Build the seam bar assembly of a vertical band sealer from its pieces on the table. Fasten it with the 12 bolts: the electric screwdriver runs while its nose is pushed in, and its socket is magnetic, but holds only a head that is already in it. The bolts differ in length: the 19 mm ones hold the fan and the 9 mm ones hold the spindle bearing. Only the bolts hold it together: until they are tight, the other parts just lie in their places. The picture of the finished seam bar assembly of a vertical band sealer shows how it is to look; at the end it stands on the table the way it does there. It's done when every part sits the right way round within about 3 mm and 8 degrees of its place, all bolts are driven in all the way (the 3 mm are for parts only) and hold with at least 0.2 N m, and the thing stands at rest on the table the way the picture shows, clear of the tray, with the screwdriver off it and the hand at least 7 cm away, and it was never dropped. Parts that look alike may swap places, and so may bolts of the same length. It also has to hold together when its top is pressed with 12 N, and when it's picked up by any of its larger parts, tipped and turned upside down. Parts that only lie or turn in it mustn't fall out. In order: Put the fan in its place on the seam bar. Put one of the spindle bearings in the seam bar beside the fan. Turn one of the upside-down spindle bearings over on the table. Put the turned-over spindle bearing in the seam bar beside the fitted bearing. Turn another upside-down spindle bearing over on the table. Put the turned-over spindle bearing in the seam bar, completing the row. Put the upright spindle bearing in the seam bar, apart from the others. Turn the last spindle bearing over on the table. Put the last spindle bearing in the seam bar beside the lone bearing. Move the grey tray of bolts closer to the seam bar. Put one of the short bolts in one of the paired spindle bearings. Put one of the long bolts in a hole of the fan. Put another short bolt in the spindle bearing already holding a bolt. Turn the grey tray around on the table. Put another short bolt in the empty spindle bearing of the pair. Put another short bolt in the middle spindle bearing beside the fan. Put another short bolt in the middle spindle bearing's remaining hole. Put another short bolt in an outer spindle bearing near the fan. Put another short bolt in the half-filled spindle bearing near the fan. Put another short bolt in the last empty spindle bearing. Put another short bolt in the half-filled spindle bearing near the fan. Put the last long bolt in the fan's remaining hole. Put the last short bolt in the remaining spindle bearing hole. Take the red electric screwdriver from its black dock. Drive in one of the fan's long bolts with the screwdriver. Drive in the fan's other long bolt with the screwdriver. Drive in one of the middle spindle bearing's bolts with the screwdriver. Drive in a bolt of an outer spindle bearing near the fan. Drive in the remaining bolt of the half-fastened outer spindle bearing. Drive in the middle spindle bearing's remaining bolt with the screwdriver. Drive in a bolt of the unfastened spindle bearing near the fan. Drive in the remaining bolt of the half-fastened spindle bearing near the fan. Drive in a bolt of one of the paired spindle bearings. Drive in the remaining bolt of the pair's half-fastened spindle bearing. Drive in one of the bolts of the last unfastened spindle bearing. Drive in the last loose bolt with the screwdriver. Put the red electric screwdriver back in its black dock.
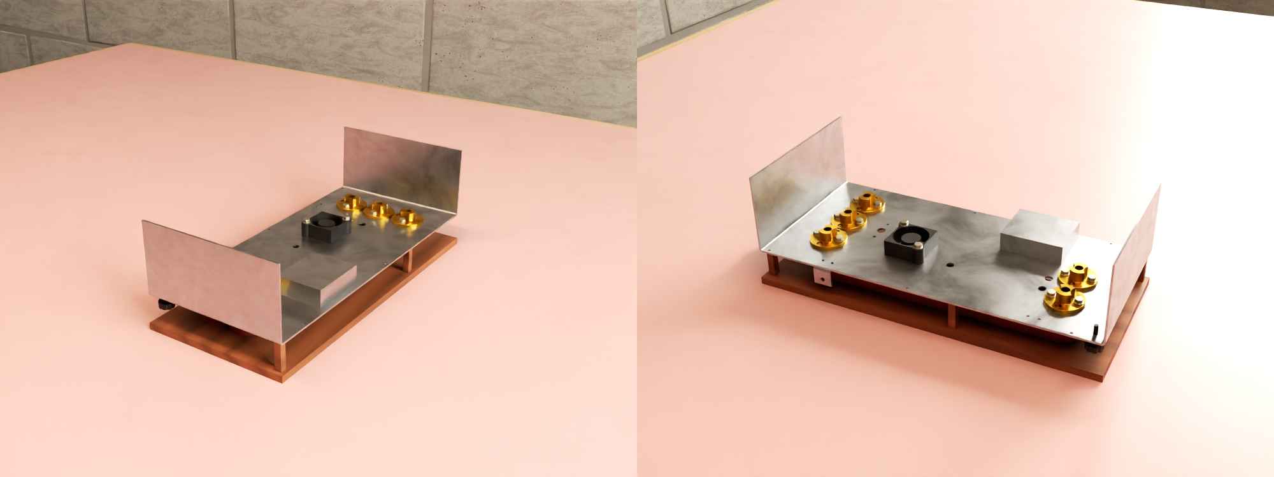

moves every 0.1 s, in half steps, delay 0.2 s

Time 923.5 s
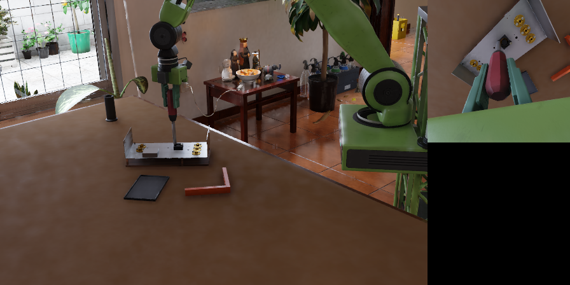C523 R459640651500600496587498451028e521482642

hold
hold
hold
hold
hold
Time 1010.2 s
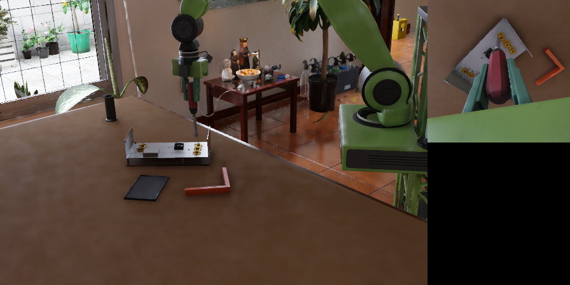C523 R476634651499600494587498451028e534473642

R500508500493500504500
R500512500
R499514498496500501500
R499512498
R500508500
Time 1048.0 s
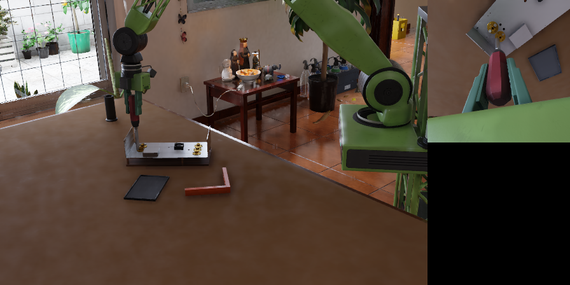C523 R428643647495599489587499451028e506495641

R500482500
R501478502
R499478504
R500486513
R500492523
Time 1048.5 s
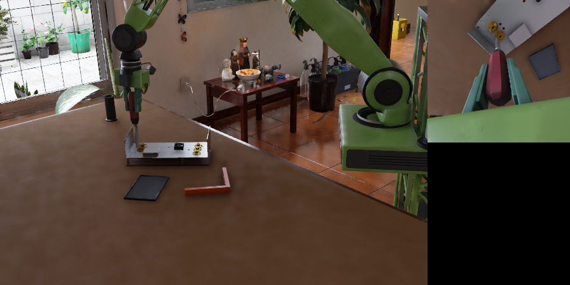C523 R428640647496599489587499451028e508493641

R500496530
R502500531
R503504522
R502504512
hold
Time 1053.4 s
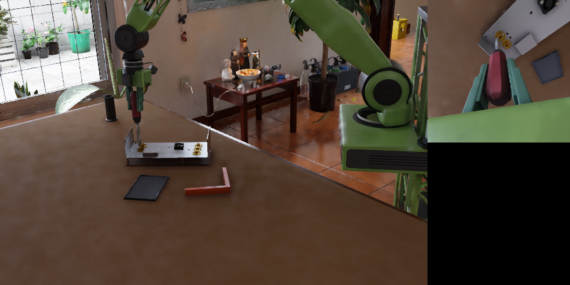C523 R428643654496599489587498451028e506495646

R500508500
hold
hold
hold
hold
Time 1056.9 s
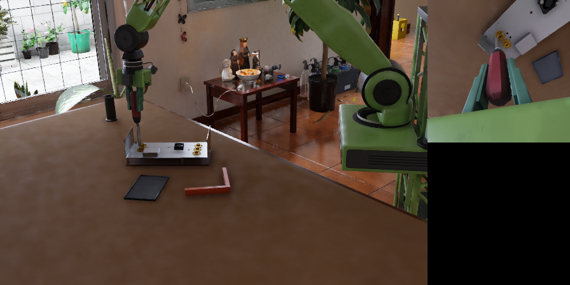C523 R428641654496599489587498451028e507494645

R515488499
R523496499
R525500498
R517504501
R510504499
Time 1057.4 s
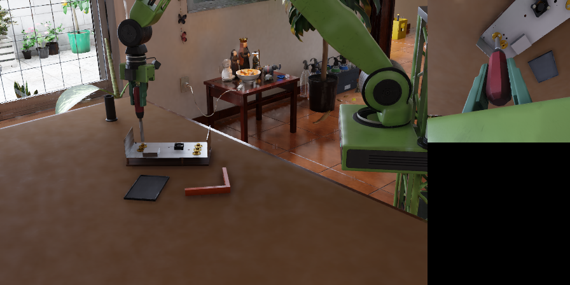C523 R432639654495599489587499451028e510491645

R504502501
hold
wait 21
R499500498
R499502498
R499504498
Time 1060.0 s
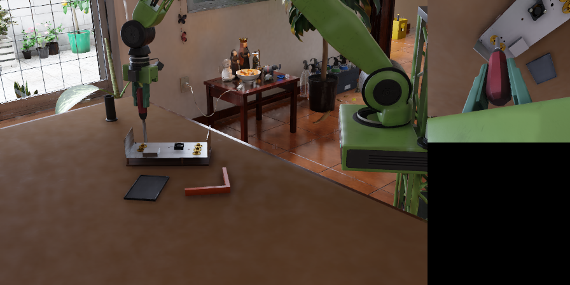C523 R434640654496599489587499451028e511491645

R500506500
R500506500
R498506501
R498506501
R498506501
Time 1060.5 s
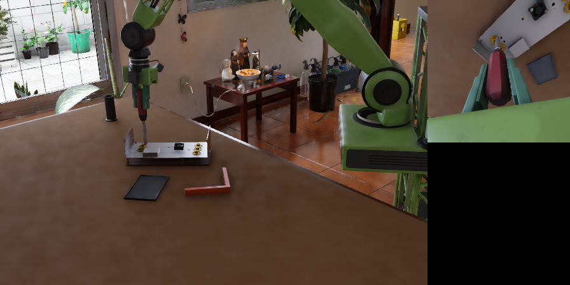C523 R433641654496599489587499451028e510492645

R500508500
R500510500
R500512500
R498512501
hold
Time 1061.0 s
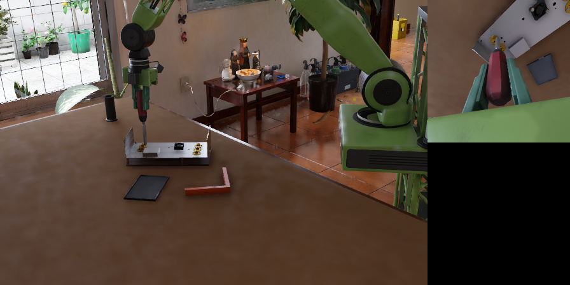C523 R433642654496599489587498451028e509492645

R500510500
hold
hold
hold
hold
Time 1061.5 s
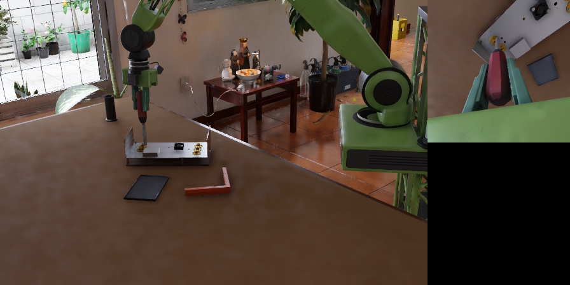C523 R433643654496599489587498451028e508493646

hold
hold
R500508500
hold
hold
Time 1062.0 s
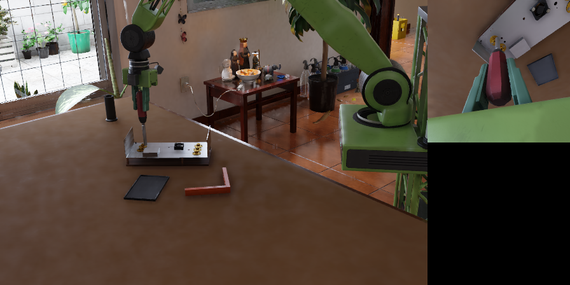C523 R433643654496599489587498451028e508493646

R502506499
hold
hold
hold
R501508502
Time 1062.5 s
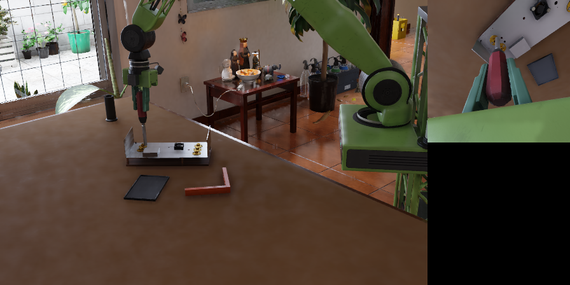C523 R433643653495599489587499451028e509493646

hold
hold
hold
hold
hold
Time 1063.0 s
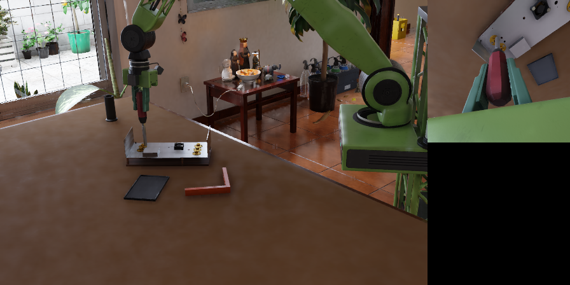C523 R433643653495599488587499451028e508493646

hold
R501508502
hold
hold
R503508501
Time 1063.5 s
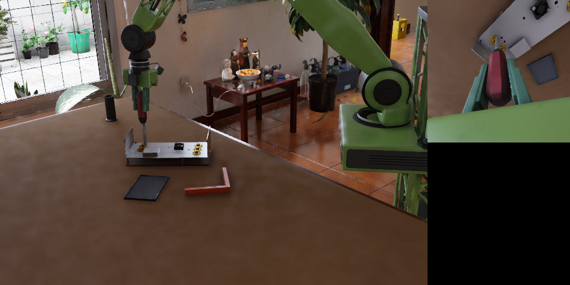C523 R433643653495599488587498451028e508493646

hold
hold
hold
R501508504
hold
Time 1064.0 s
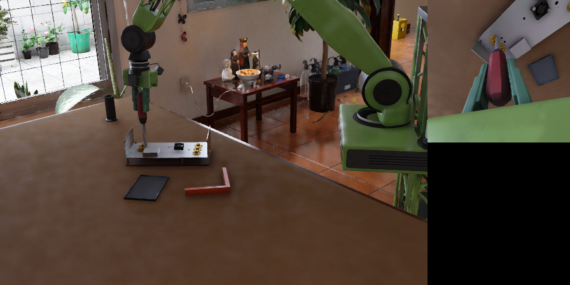C523 R433643653495599489587499451028e508493645

hold
R503506501
hold
hold
hold
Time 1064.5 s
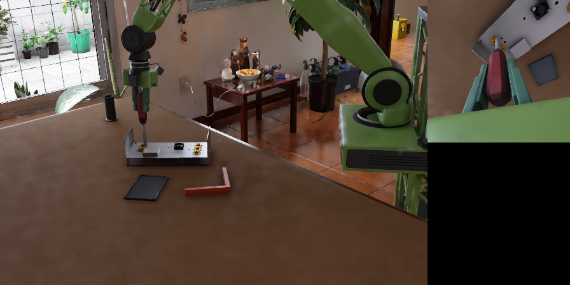C523 R433644653495599489587499451028e508493646

hold
hold
hold
hold
hold
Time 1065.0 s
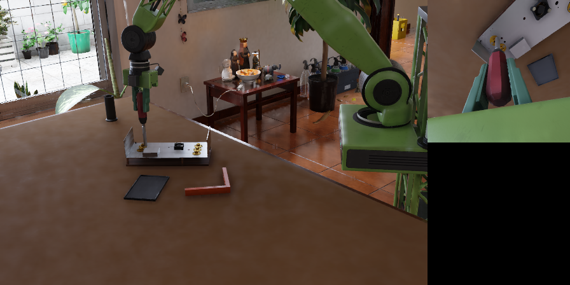C523 R433644654495599488587499451028e508493646

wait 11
R501504502
R501498502
R503490503
R503482503
R502462499
R501448497
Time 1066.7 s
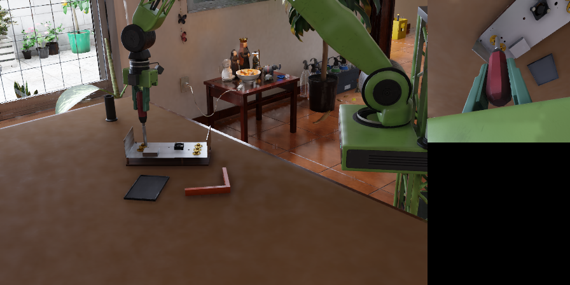C523 R433643654495599489587499451028e509492646

R501436497
R502430499
R502430499
R500436500
R498452501
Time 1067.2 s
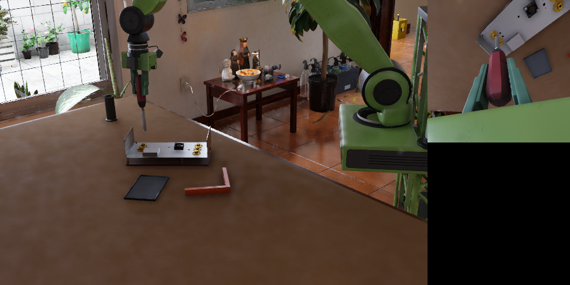C523 R434625653496599489587499451028e519484644

R498470501
R497488499
hold
R500498500
hold
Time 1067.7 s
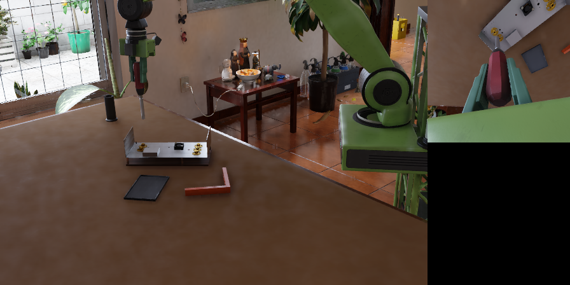C523 R433618653496599489587499451028e522481643

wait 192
R498496505
R493494515
R485492530
R478490546
R471486563
R463482576
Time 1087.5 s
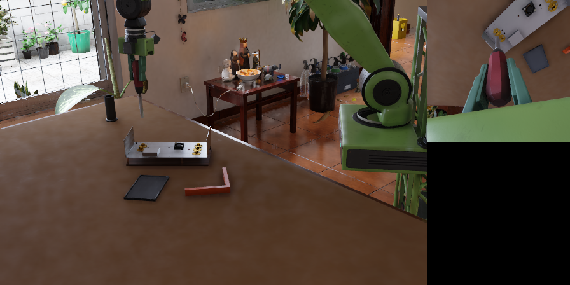C523 R431617658496599489587498451028e521482646

R457482584
R454482588
R452486588
R452490588
R452498588
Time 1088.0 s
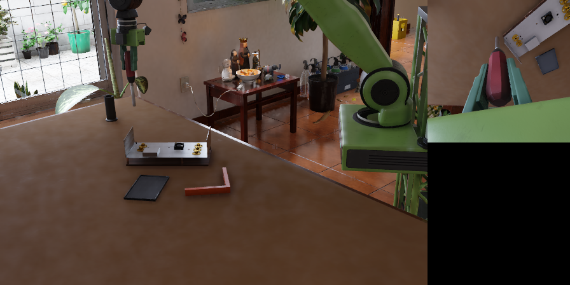C523 R421613679496599489587498451028e515489658

R450500589
R450502589
R452500588
R453502590
R451506591
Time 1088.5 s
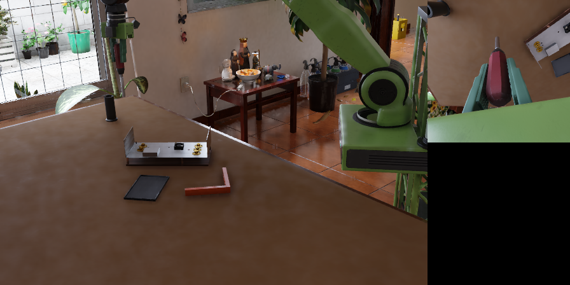C523 R408613703496599489587498451028e506502672

R449512591
R450514589
R453514586499500503500
R454516581
R459520573
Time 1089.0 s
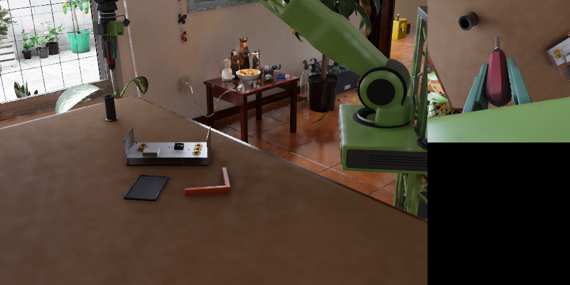C523 R395615727496599489587498451028e496520686

R467522558
R477520544
R485516530
R493512515
R498508505
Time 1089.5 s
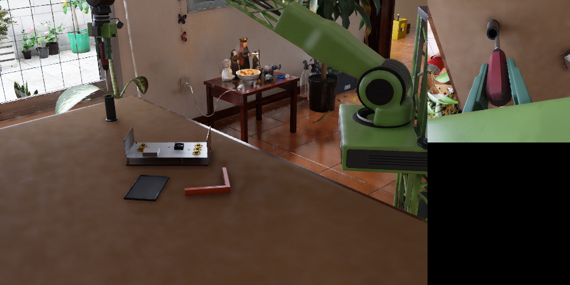C523 R386620743495599488587498451028e490537696

hold
hold
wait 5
R500500500
R500504500
R500510500
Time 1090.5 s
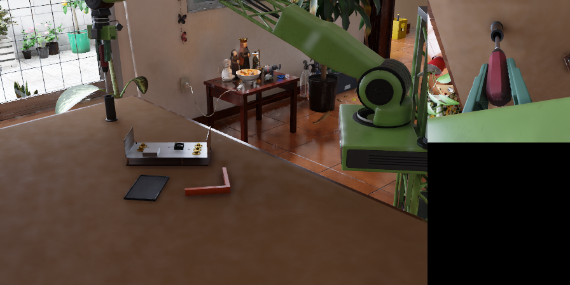C523 R386622744495599488587499451028e489538696

R500518500
R500524500
R501530502
R503534501
R502540499
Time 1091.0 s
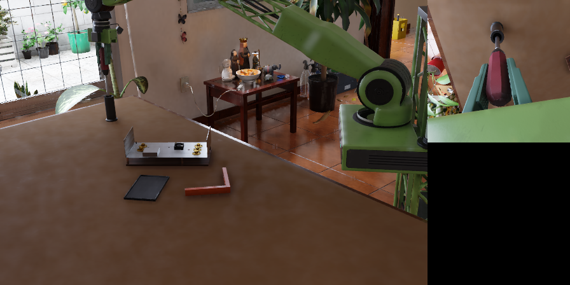C523 R386627744495599488587499451028e488539697

R500542500
R500544500
R502544499
R502542499
R500540500
